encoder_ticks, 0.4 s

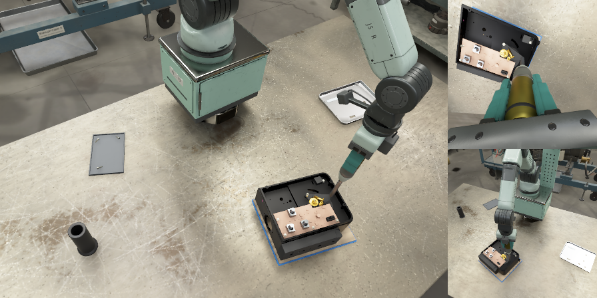R joints -5 37 5 98 -4 46 -3, 501 45 228, 0 0 -100, -25 97 0, 33. Camera 662 -489 829, -46 40 -80, 57 82 8
1996,2467,2109,3158,1997,2570,2018,33

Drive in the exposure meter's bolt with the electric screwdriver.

1997,2469,2109,3161,1997,2565,2018,23
